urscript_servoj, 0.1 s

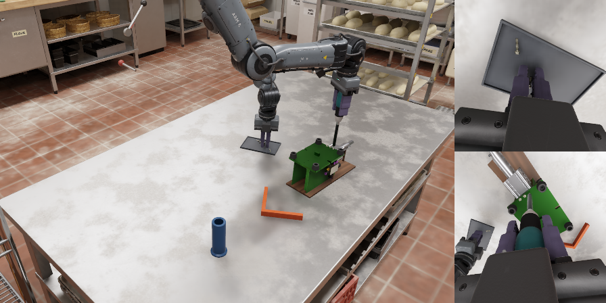R joints 23 -11 -23 66 -6 -91 20, 517 -10 1030, 0 0 -100, 19 -98 0, 34. L joints 12 22 -54 57 -31 -42 -25, 312 203 775, 0 0 -100, -98 18 0, 10. Torso joints 716. Base. Camera 51 -1184 1616, 6 84 -53, 100 -7 1
servoj([0.3998, -0.1848, -0.4044, 1.1460, -0.1042, -1.5892, 0.3498]) # right
rq_move(163) # right
servoj([0.2107, 0.3815, -0.9449, 0.9862, -0.5402, -0.7259, -0.4358]) # left
rq_move(229) # left
set_torso([0.716])
set_base([0.000, 0.000, 0.0000])

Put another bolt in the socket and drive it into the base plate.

servoj([0.3971, -0.1858, -0.4017, 1.1709, -0.1053, -1.6113, 0.3487]) # right
rq_move(188) # right
servoj([0.2120, 0.3791, -0.9462, 0.9812, -0.5380, -0.7246, -0.4374]) # left
rq_move(228) # left
set_base([0.000, 0.000, -0.0002])
